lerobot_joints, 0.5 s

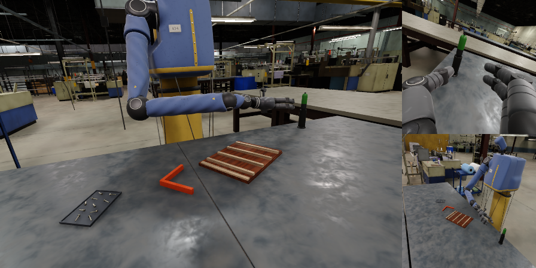R joints 32 11 -76 98 -21 -5 109, 486 456 166, -2 98 -18, 96 7 26, 66, tips 0 -45 176, 15 43 178, -15 44 178. Torso joints 842. Base. Camera 1343 -292 374, -91 27 -31, 30 95 -6
{"j1.pos": 32.4, "j2.pos": 10.9, "j3.pos": -76.0, "j4.pos": 98.0, "j5.pos": -20.8, "j6.pos": -4.9, "j7.pos": 108.6, "grip.pos": 43, "thumb_x.pos": 0.0, "thumb_y.pos": -44.8, "thumb_z.pos": 176.3, "index_x.pos": 15.2, "index_y.pos": 42.8, "index_z.pos": 178.5, "middle_x.pos": -15.2, "middle_y.pos": 43.7, "middle_z.pos": 178.3, "t1.pos": 842.0, "forward.pos": 0.0, "left.pos": 0.0, "turn_left.pos": 0.0}

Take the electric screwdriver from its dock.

{"j1.pos": 24.7, "j2.pos": 1.6, "j3.pos": -74.6, "j4.pos": 87.4, "j5.pos": -16.0, "j6.pos": 4.7, "j7.pos": 112.6, "grip.pos": 43, "thumb_x.pos": 0.0, "thumb_y.pos": -44.6, "thumb_z.pos": 176.3, "index_x.pos": 15.2, "index_y.pos": 43.1, "index_z.pos": 178.5, "middle_x.pos": -15.2, "middle_y.pos": 43.0, "middle_z.pos": 178.5, "t1.pos": 841.5, "forward.pos": 0.0, "left.pos": 0.0, "turn_left.pos": 0.0}
